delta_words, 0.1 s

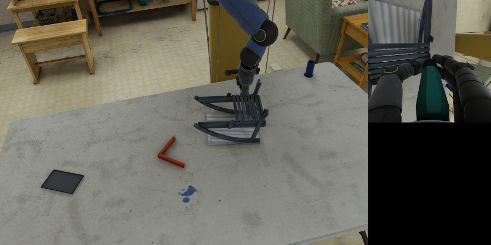R 199 819 1145, 1 86 52, 3 -52 86, 18, tips 0 -23 176, 15 15 178, -15 19 177. Base. Camera 1038, -5 66 75, 100 7 0

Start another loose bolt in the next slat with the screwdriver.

R right 1 down 3 near 8 tipaway 4 close 15t500521491i500486494m500482492 B500500500
